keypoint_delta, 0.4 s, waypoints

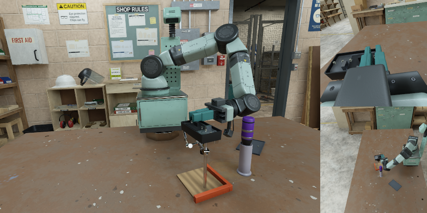R 106 173 542, -93 4 -35, -35 -3 93, 11. Camera 391, -1 24 97, 100 4 0

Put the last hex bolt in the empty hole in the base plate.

R506482501498507504499506505
